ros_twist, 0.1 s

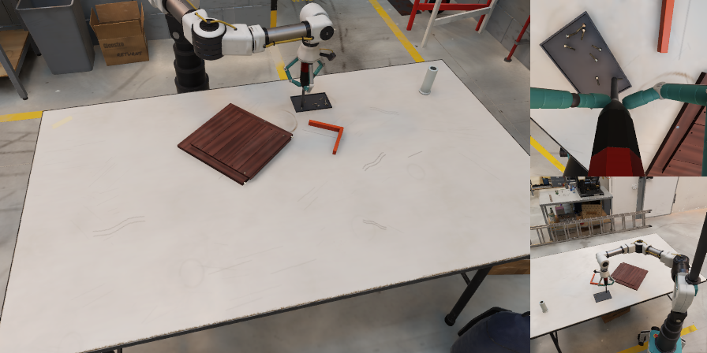R 602 -177 845, -2 -3 -100, -47 -88 4, 17, tips 0 -16 166, 10 5 166, -14 9 167. Base. Camera 903 -1390 1783, -23 61 -76, 93 36 1

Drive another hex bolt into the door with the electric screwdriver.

twist: {linear: {x: -0.020, y: -0.009, z: 0.000}, angular: {x: -0.07, y: -0.05, z: 0.65}}
gripper: {position: 0.002}
thumb: {thumb_x: 0.000, thumb_y: 0.000, thumb_z: 0.000}
index: {index_x: 0.000, index_y: 0.000, index_z: 0.000}
middle: {middle_x: 0.000, middle_y: 0.000, middle_z: 0.000}
cmd_vel: {linear: {x: 0.000, y: 0.000}, angular: {z: 0.00}}
